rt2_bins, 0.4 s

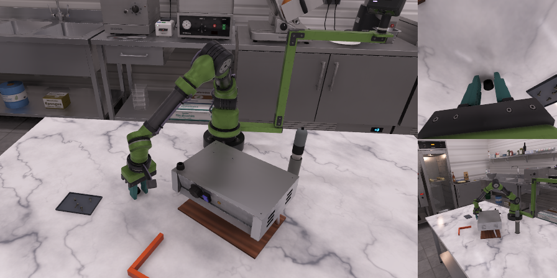R 325 -267 18, -14 -15 -98, 74 -67 -1, 31. Camera 1017 -8 666, -85 -4 -53, -6 100 2

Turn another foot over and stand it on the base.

0 128 127 128 128 128 128 210
